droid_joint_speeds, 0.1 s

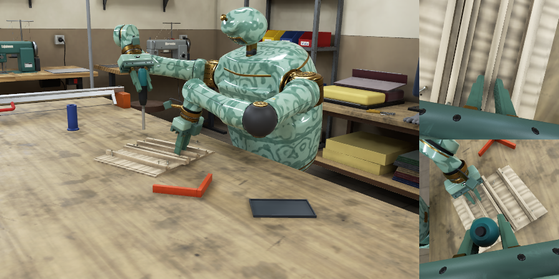R joints 117 52 -69 106 -90 98 -60, 529 -139 217, 0 60 -80, 100 0 0, 29. L joints 102 25 -83 120 -132 96 -5, 470 -3 23, 10 -29 -95, -94 -34 1, 19. Torso joints 118. Base. Camera 1206 1175 439, -57 -78 -26, -81 58 2

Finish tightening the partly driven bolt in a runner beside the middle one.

[-0.09, 0.04, -0.01, 0.08, -0.02, -0.09, 0.02, 0.99, 0.00, 0.00, 0.00, 0.00, 0.00, 0.00, 0.00, 0.92, 0.000, 0.000, 0.000, 0.00]
